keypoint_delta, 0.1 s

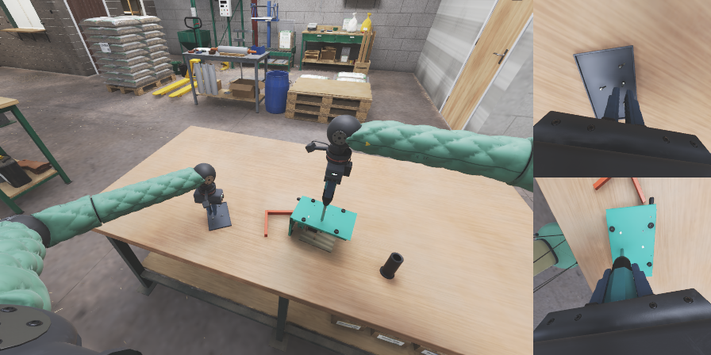R 203 484 532, -1 100 0, 33 1 94, 34. L -236 725 655, 0 100 0, -100 0 8, 11. Base. Camera 761, 0 63 78, 100 0 0

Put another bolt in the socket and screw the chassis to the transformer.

R499501499512500532490500469 B500500500
